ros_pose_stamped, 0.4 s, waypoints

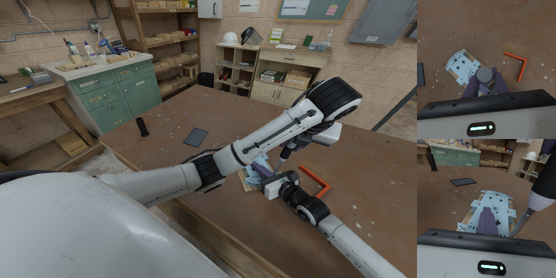R 565 79 54, 54 77 -34, 82 -57 0, 0. L 582 -8 209, 47 3 -88, 7 -100 0, 34. Base. Head 33 43. Camera 140 45 559, 61 40 -68, 54 -84 0
right_pose: {position: {x: 0.5646, y: 0.0793, z: 0.0540}, orientation: {x: -0.726, y: -0.380, z: -0.509, w: 0.265}}
right_gripper: {position: 0.0000}
left_pose: {position: {x: 0.5823, y: -0.0075, z: 0.2086}, orientation: {x: -0.970, y: -0.033, z: -0.241, w: 0.008}}
left_gripper: {position: 0.0340}
base: {forward: 0.0000, left: 0.0000, turn_left: 0.000}
head: {pan: 0.576, tilt: 0.750}

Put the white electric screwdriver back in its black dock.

right_pose: {position: {x: 0.5638, y: 0.0777, z: 0.0482}, orientation: {x: -0.735, y: -0.378, z: -0.497, w: 0.263}}
right_gripper: {position: 0.0007}
left_pose: {position: {x: 0.5824, y: -0.0082, z: 0.2236}, orientation: {x: -0.970, y: -0.032, z: -0.240, w: 0.006}}
left_gripper: {position: 0.0243}
base: {forward: 0.0000, left: -0.0001, turn_left: 0.000}
head: {pan: 0.566, tilt: 0.750}
